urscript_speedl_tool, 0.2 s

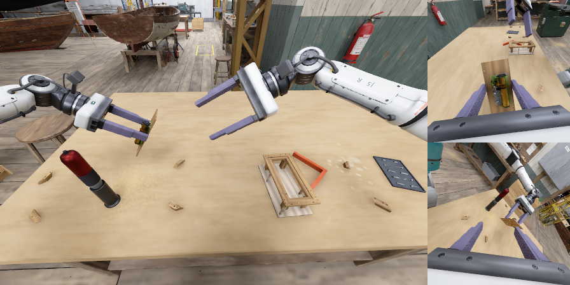R -17 236 343, -87 49 -9, -39 -56 73, 90. L -231 320 405, 80 59 14, 22 -6 -97, 73. Base. Camera 1251, 0 68 73, 100 0 0

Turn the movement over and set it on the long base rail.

speedl(in_tool([0.029, 0.113, 0.065, -0.30, 0.43, 0.43]), a=5) # right
rq_move(75) # right
speedl(in_tool([0.092, 0.045, -0.006, -0.05, 0.55, 0.37]), a=5) # left
rq_move(122) # left
set_base([0.000, 0.000, 0.00])
